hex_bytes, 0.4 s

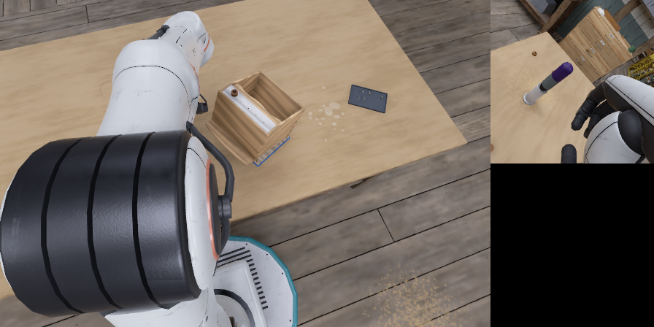R -246 612 346, -12 98 15, -92 -5 -40, 13, tips 25 42 155, 25 92 157, 9 62 106, -14 57 93, -30 56 85. Base. Camera 838, 2 94 35, 100 -3 0

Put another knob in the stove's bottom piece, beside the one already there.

A338449737686613B1E63800800800800800800800800800800800800800800800800800800
